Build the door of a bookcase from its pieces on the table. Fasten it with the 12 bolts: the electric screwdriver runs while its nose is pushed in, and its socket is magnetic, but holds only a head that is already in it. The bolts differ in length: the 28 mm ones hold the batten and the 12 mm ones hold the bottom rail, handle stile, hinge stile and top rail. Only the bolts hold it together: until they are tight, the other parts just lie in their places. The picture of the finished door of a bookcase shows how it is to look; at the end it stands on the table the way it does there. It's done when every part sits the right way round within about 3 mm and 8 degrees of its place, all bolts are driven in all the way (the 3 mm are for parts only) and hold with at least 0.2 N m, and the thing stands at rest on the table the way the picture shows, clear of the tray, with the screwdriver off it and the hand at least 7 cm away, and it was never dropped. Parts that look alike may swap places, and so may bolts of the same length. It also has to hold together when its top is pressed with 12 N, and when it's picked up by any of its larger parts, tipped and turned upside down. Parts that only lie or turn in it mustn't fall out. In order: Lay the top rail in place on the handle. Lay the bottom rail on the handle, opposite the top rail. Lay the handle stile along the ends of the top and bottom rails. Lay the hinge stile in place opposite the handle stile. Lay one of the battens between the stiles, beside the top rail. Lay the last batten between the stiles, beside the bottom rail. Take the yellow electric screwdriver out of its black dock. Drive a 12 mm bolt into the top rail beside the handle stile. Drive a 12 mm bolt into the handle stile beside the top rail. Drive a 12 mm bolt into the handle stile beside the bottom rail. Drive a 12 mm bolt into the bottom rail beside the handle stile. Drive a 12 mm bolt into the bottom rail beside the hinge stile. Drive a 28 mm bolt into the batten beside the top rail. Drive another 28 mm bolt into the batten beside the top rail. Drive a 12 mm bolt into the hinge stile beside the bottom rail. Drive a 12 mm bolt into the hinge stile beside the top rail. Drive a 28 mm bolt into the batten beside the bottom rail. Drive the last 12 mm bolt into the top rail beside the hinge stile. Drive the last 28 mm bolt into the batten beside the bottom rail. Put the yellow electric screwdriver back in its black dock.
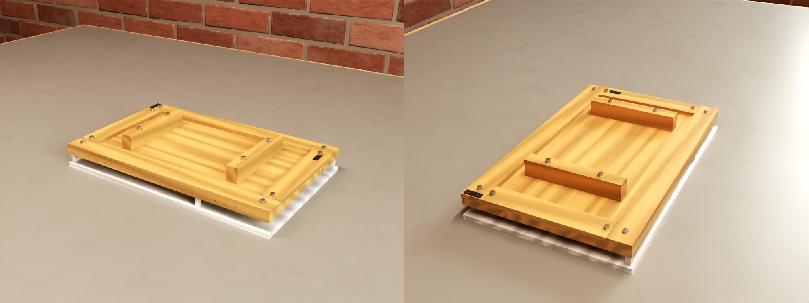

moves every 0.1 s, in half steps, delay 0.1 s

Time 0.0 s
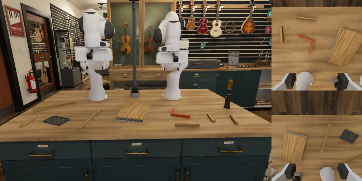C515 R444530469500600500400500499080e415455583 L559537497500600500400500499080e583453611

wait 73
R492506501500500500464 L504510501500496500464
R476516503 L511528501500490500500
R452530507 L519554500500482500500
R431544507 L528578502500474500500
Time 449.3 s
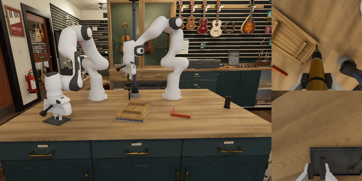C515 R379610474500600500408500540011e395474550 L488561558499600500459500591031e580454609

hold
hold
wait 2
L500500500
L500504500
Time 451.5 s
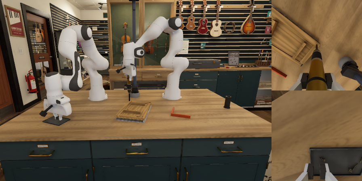C515 R379610474500600500408500540011e395474550 L489564558499600500459500591031e579454608

hold
hold
hold
L500510500
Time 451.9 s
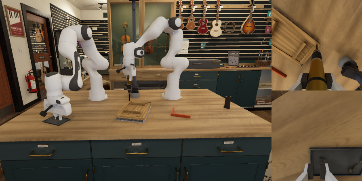C515 R379610474500600500408500540011e395474550 L489564558499600500459500591031e579454608

hold
hold
hold
L503508501
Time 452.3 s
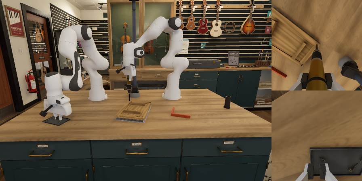C515 R379610474500600500408500540011e395474550 L488564558500600500459500591031e578454607

hold
L503510501
hold
hold
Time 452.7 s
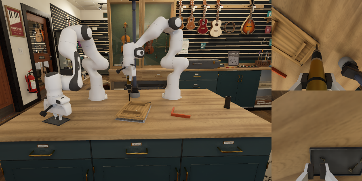C515 R379610474500600500408500540011e395474550 L489564558499600500459500591031e579454607

hold
hold
hold
hold
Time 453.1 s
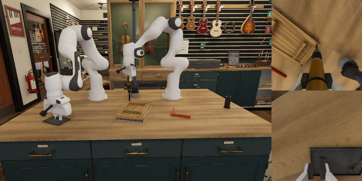C515 R379610474500600500408500540011e395474550 L489564558499600500459500591031e579454607

R500500500500498500503
R500502500500488500500
R501504502500476500495
R499506503500470500500
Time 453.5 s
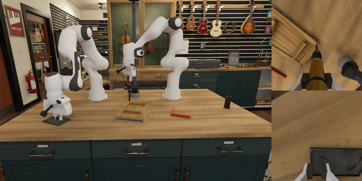C515 R379610474500600500405500531014e395474550 L489564558499600500459500591031e579454607

R499504503500468500500
R499504503500468500500
R499504503500466500500
R499506504500466500500 L500510500
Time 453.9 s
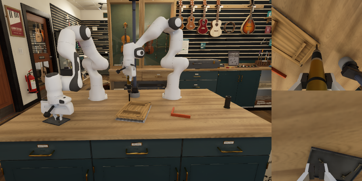C515 R379611475500600500400500504008e393475550 L489564558499600500459500591031e579454607

R501504502500468500500
R501504502499468498500
R499504503499468498500 L503508501
R497504503500468500500
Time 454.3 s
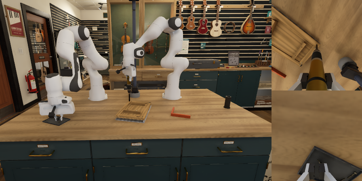C515 R379612475500600500402500479008e390475550 L489565558499600500458500591031e578454607

R499504503500468500500
R499504503500468500500
R501506502500468500500
R499506503500468500500
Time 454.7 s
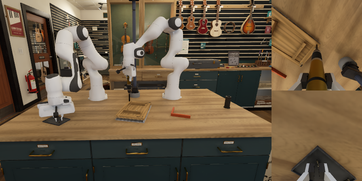C515 R378613476500600500409500458008e388476550 L489565558499600500459500591031e578454607

R499506504500468500500 L501510502
R501506502500468500500
R499510503500470500500
R498514501500482500500 L502510499
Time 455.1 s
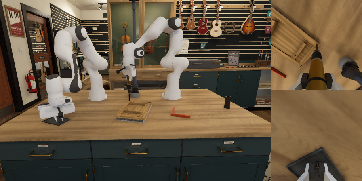C515 R378615476500600500423500436008e386477550 L488565558500600500459500591031e578454607

R500514500500494500500
R500512500
hold
R500504500
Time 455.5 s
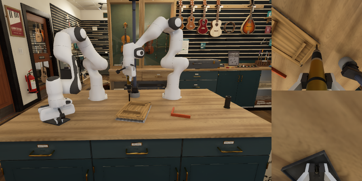C515 R378617476500600500424500436008e385478549 L488565558500600500459500591031e578454607

hold
hold
L503508501
Re510498499
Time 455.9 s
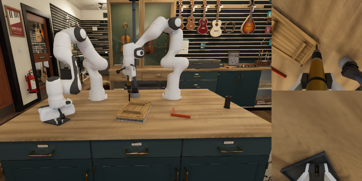C515 R378617476500600500423500436008e385478549 L489565558499600500459500591031e578454607

hold
hold
R500500500500500500500 L501510502
R500500500500498500492 L501510502500496500500
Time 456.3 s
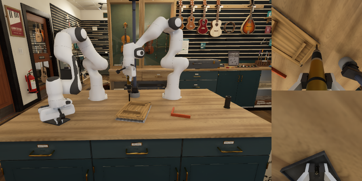C515 R378617476500600500423500436008e387478548 L488565558499600500459500591031e578454607

L503510501500488500500
L502492499501486502500
L502458499
L501444502
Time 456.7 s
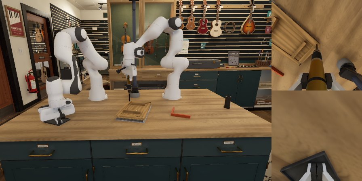C515 R378617476500600500424500435002e387478548 L489561558499600500452499588031e580454609

L498456501
L500480500
hold
hold
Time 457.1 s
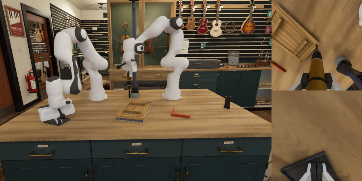C515 R378617476500600500424500435002e386478548 L489556558499600500452500588031e582454613

hold
hold
Le503498491
hold
hold
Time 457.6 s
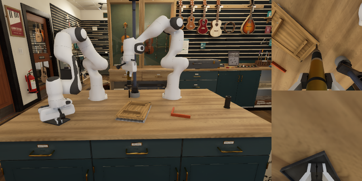C515 R378617476500600500424500435002e387478548 L489556558499600500452500588031e583453611

hold
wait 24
R503496501499502498500 L497496499
R508482504501506496500 L486490488
R516464510504512492500 L471482476
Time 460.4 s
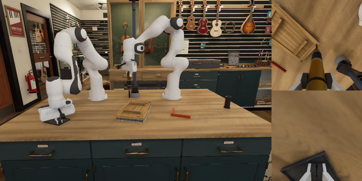C515 R378616477501600500423501436002e386477550 L488555557499600500452500588031e582453610

R536452520511528482500 L454470462500502500500
R555448533518546469500 L440460450500504500500
R573450544526558462500 L431452442
R583450549535566459500 L429450441501502502500
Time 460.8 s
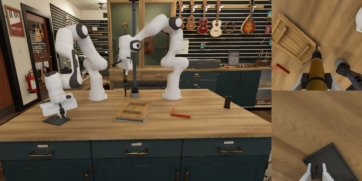C515 R387607482517598506411518459002e387470558 L478549548500600500454500589031e575454600

R590452553546568458500 L431450442499504503500
R593456555550566459500 L433452441
R596462558556560459500 L431452442498502501500
R598466557561556462500 L430452445501504502500
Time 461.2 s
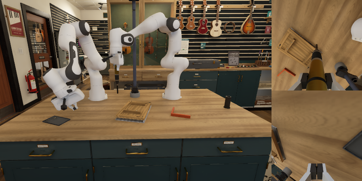C515 R409596495555581521417550523002e390466563 L461537534499600500456500590031e566459586

R598468557567552466500 L435456447501504502500
R596470558571548467500 L442460449
R594472558574542468500 L453474456498502501500
R589472556573534471500 L465488461
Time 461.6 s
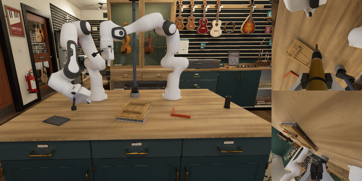C515 R429590507580552530446541574002e390466563 L449529524499600500458500591031e557466575

R578472549567524474500 L480500475
R565476540560518479500 L494506487501500502500
R552482532549512482500 L501504496
R539488523536508489500
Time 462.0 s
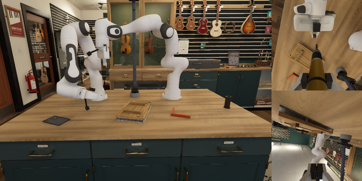C515 R443585515590527534462513591002e388469559 L446530520499600500458500591031e555469572

R524492516525504492500
R514496510513502496500 L500498500
R506500505505502496500
R503500501
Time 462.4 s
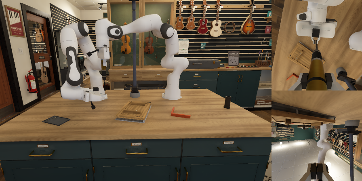C515 R447584518592517534465500594002e387470558 L446530520498600500458500591031e555468572

hold
hold
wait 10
L501502497
L506510492
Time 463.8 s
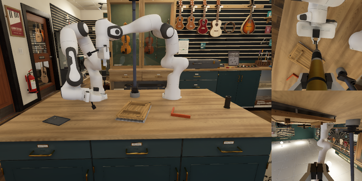C515 R447584518592517534465500594002e387470558 L446530520498600500458500591031e555468572

L509516489
L506516494
R500498500 L502512499
L500508500
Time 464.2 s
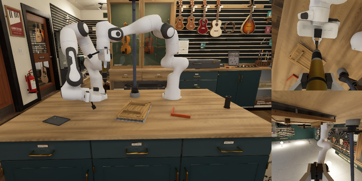C515 R447584518592517534465500594002e387470558 L447534518498600500458499591031e555469572

L500506500
hold
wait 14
L502500499
L501498497
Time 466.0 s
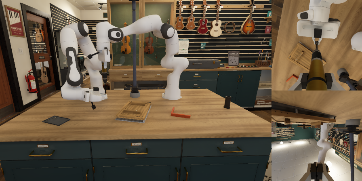C515 R447584518592517534465500594002e387470558 L447534518498600500458499591031e555469572

L501500497
L500502500
R500500500 L500504500
hold
hold
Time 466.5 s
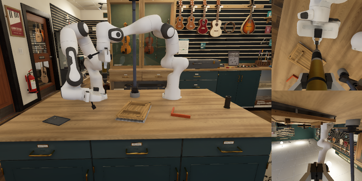C515 R447584518592517534465500594002e387470558 L448534518498600500458499591031e555469572

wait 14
L500506500
L500512500
L500514500
L502512499
L502510499
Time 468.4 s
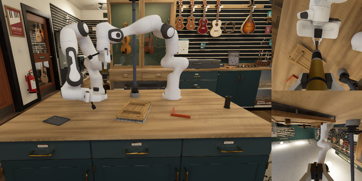C515 R447584518592517534465500594001e387470558 L448535518498600500458499591031e555469571

hold
L500504500
L500500500
L500500500
